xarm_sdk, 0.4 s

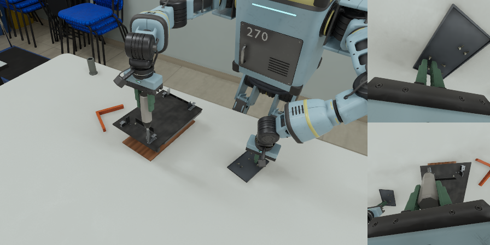R 643 -151 277, 0 0 -100, 18 -98 0, 33. L 383 187 25, -22 -4 -97, 18 -98 0, 9. Base. Camera 1107 371 826, -59 -46 -67, -63 77 3
right.set_servo_cartesian([643.0, -151.4, 277.2, 179.9, 0.1, 10.6])
right.set_gripper_position(258)
left.set_servo_cartesian([383.1, 186.9, 25.2, 179.8, 13.0, 10.1])
left.set_gripper_position(70)
base.move(0.0, 0.0, 0.0)

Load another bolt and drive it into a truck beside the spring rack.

right.set_servo_cartesian([642.6, -151.1, 279.2, 179.9, 0.0, 10.7])
right.set_gripper_position(8)
left.set_servo_cartesian([383.0, 186.9, 16.7, 179.7, 13.7, 10.6])
left.set_gripper_position(74)
base.move(0.0, -0.1, 0.0)
